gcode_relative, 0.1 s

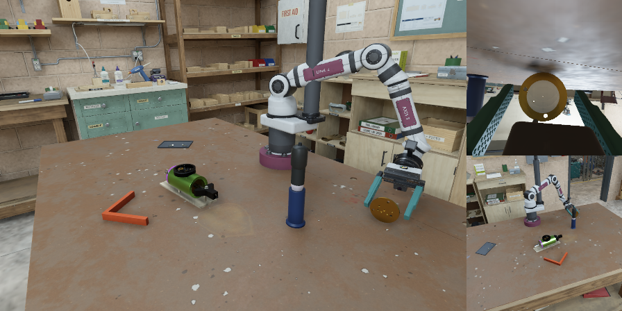R 48 451 32, 88 24 -42, -26 97 0, 80. Camera 679 774 408, -48 -80 -35, -85 52 -3

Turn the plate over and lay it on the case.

G91 G1 X0.4 Y0.0 Z-0.5 A0.0 B-0.2 C0.0 S79.6
